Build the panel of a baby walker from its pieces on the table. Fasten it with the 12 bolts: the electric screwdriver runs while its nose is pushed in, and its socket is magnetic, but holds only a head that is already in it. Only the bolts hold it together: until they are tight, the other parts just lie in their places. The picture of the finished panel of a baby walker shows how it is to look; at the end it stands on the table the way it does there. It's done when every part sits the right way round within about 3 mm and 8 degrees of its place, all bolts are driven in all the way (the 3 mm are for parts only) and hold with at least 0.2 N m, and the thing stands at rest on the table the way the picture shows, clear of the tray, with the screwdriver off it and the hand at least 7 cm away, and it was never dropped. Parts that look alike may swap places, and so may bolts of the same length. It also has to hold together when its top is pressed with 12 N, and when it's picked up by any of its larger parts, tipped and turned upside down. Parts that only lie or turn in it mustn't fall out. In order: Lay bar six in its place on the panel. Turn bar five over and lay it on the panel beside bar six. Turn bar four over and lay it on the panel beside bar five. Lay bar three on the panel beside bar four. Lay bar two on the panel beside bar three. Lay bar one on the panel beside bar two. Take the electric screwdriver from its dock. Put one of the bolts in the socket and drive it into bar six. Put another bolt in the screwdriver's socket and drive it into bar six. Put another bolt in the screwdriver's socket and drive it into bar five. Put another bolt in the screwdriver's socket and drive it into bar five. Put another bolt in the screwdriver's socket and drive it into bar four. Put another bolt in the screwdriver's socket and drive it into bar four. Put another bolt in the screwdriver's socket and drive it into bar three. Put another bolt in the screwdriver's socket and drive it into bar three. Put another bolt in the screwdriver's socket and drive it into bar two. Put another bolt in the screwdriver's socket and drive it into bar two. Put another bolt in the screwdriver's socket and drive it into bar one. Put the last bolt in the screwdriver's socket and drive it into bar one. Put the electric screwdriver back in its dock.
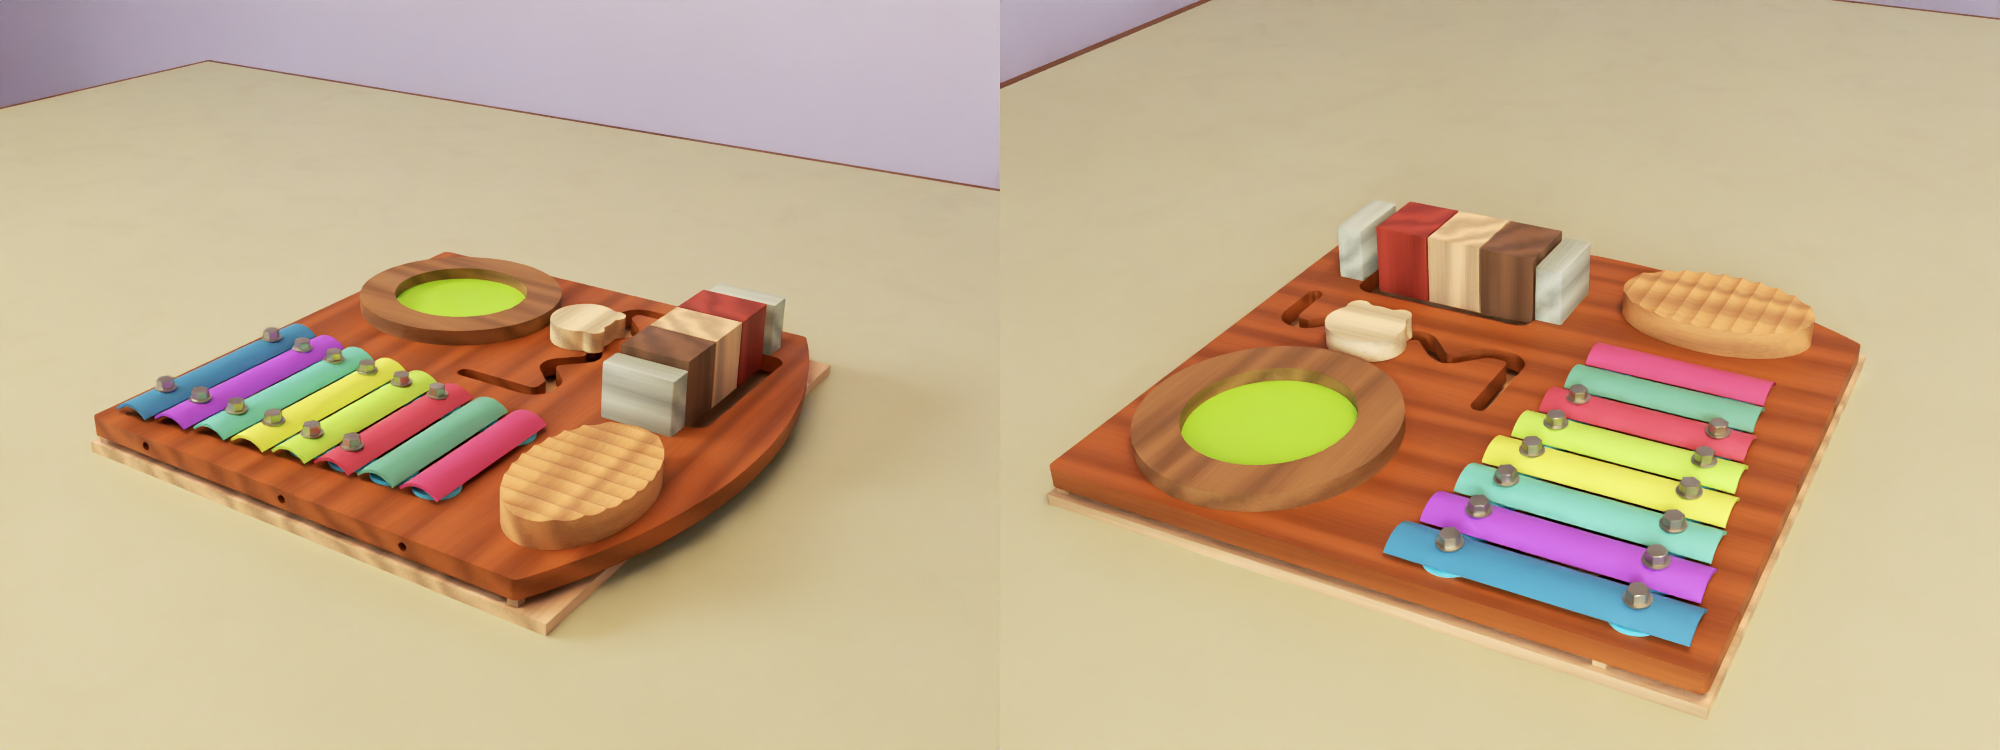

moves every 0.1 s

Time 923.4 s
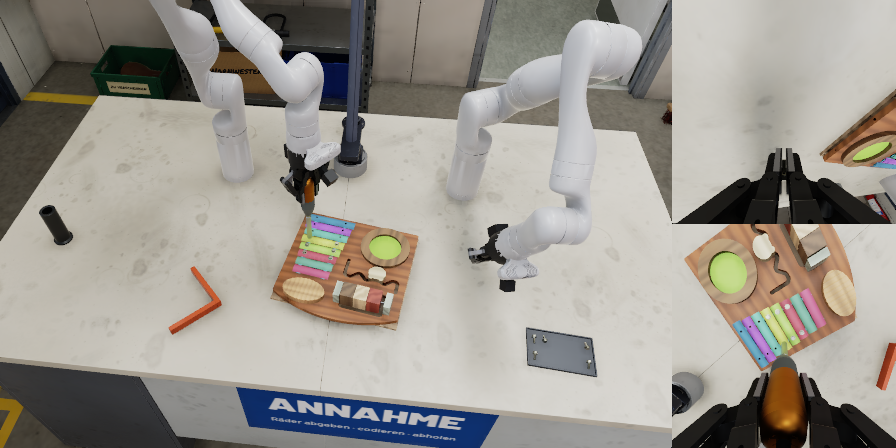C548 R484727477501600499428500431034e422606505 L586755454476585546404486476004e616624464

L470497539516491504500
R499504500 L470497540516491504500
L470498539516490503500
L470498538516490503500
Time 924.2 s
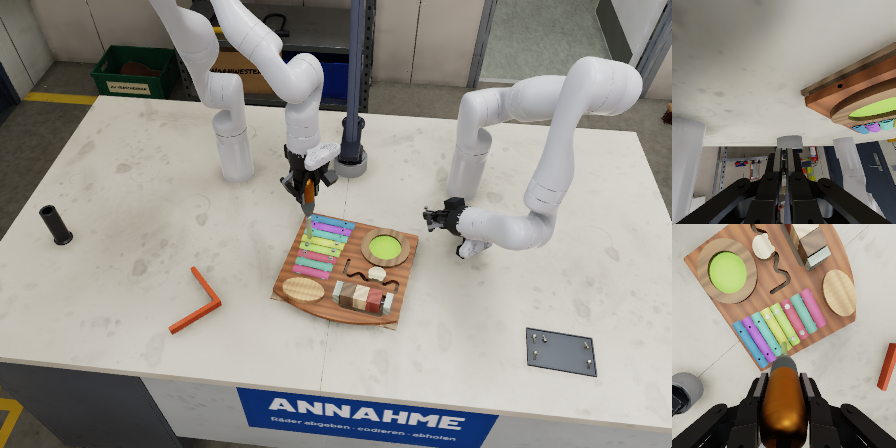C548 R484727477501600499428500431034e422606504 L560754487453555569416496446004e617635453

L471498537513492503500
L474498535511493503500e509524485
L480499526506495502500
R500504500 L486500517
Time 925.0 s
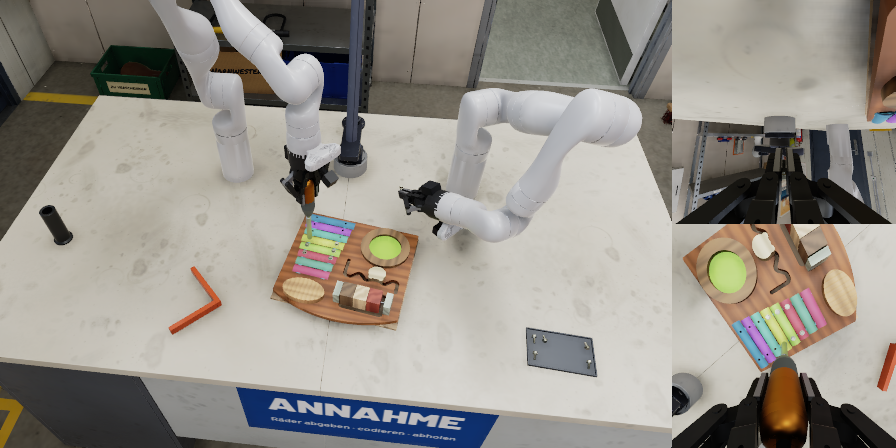C548 R484727477501600499428500431034e422606504 L547753504444541572422502438004e618645446

hold
hold
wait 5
R499503500
R499499500
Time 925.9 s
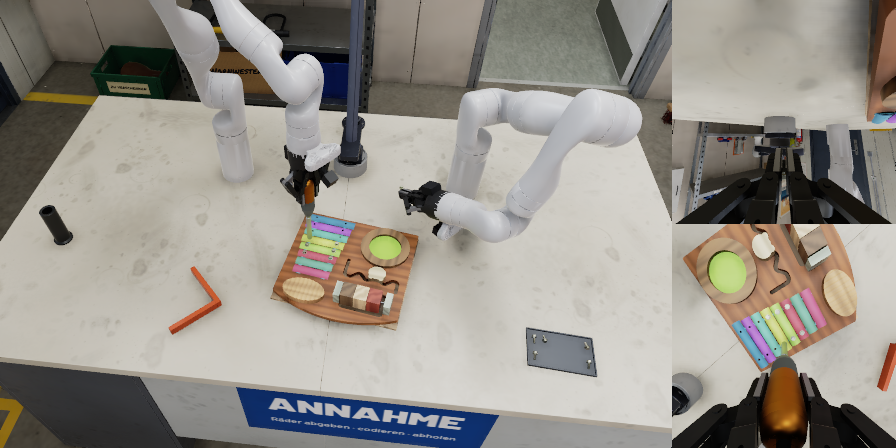C548 R484727477501600499428501431034e422606504 L547753504444541572422502438004e618645446

R500492500
R500483500
R500472500
R505464502
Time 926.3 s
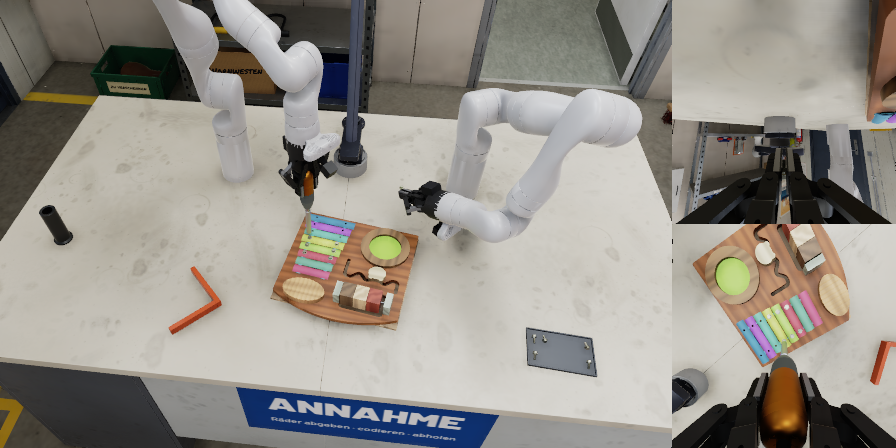C548 R484719478502600499428500431034e421604509 L547753504444541572422502438004e618645446

R511462506
R523468511
R535478518
R542488521e521505484
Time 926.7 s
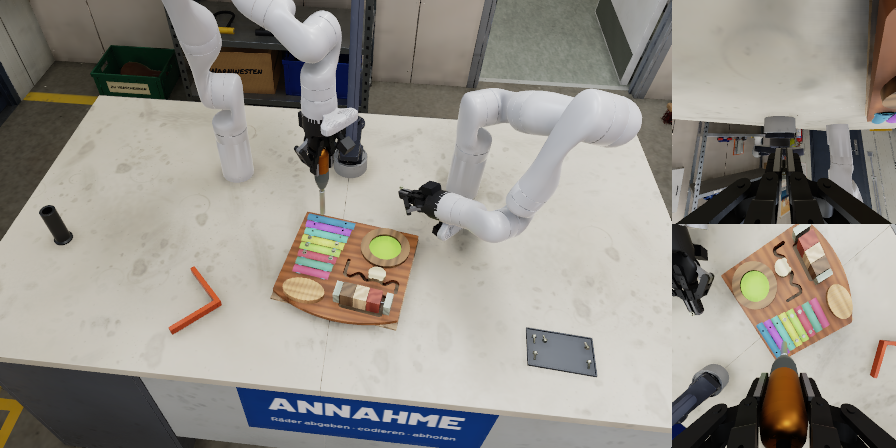C548 R492708482501600499428500431034e424603513 L547753504444541572422502438004e618645446

R544493522
R544495522
R544494523
R543494522
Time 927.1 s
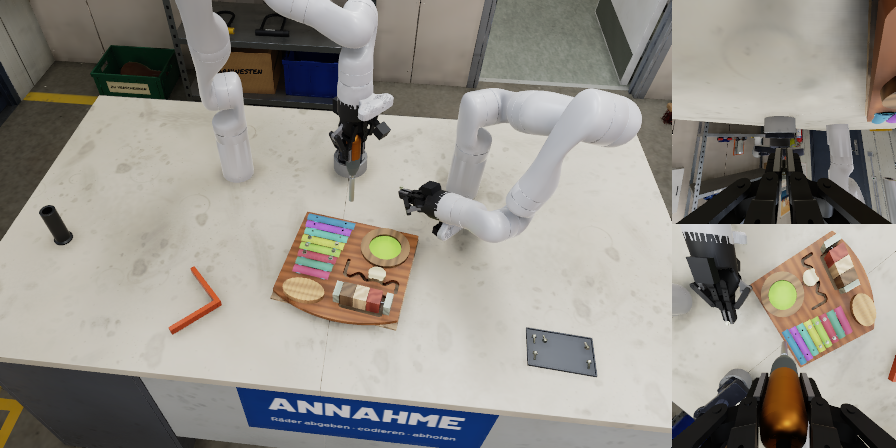C548 R511706492501600499427500431034e436606506 L547753504444541572422502438004e618645446

R544494523
R544495523
R543494523499499499500
R541495521e535512495
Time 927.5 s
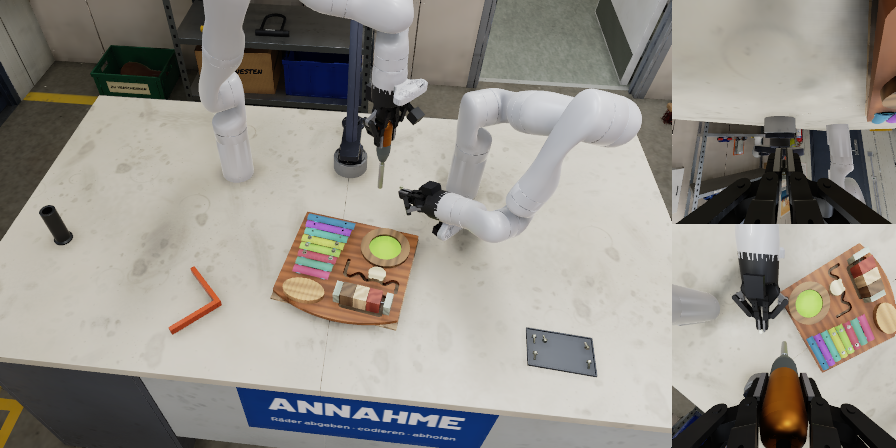C548 R531703503501600499428500431034e451610503 L547753504444541572422502438004e618645446

R539495520
R530496515
R520497511
R510498504
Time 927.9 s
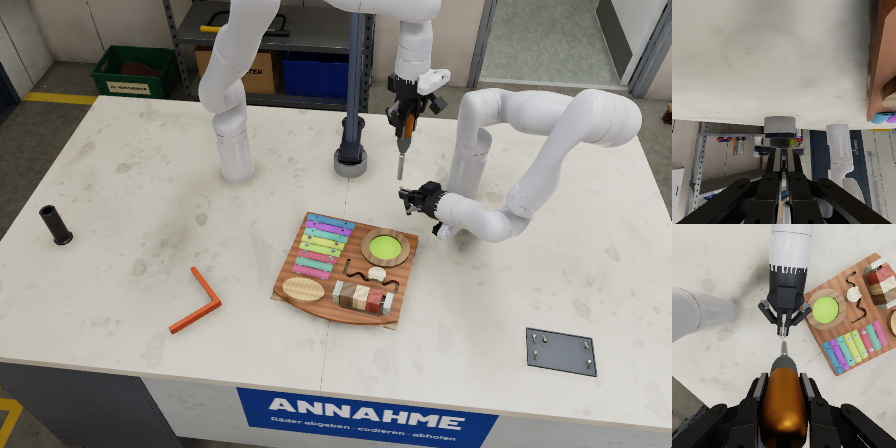C548 R543702508502600498428500431034e463614502 L547753504444541572422502438004e618645446

R504499502
hold
hold
hold
hold
